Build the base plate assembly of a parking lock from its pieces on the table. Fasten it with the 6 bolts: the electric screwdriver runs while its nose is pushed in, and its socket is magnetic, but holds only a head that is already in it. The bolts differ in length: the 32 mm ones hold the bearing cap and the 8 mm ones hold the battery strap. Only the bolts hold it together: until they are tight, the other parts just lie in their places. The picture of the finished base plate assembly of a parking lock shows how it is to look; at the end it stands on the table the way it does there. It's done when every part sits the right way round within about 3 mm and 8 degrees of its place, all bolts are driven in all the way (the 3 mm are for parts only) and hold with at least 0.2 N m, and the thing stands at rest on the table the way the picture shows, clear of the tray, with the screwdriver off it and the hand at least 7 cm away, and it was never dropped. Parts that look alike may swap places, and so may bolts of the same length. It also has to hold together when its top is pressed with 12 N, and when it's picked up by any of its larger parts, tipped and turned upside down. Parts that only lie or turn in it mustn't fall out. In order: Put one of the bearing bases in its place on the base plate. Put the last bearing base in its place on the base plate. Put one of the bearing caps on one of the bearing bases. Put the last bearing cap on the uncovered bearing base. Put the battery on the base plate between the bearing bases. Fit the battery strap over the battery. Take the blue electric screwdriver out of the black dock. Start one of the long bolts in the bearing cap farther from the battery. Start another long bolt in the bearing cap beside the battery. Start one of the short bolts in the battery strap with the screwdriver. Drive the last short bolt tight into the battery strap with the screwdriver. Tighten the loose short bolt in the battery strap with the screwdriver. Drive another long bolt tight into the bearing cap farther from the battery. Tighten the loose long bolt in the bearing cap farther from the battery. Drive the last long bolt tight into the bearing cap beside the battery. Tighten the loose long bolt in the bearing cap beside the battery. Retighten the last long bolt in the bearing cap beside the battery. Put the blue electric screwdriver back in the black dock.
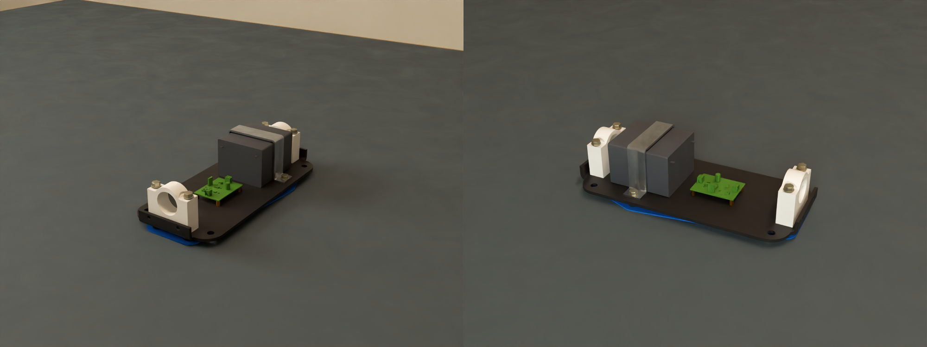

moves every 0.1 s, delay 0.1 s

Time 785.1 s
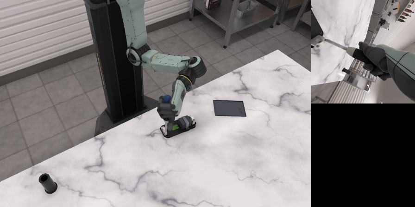C549 R496701414407533482520503402000t580614595i528538583m506537569r484538560e481703509

R500495501
R500494501
R500495500
hold
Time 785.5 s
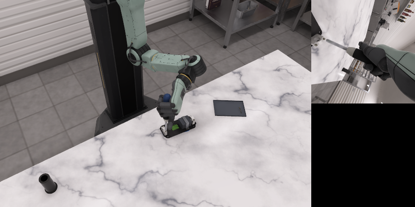C549 R496699415407533482520503402000t580614595i528538583m506537569r484538560e481703508

hold
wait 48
R500497501
R499492504
R498489508
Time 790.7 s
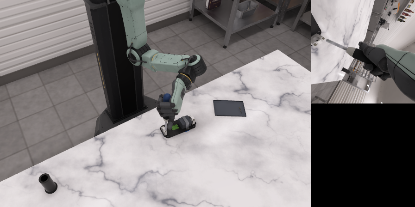C549 R496699415407533482520503402000t580614595i528538583m506537569r484538560e481703508

R495493513
R493500515
R494507512
R497509506
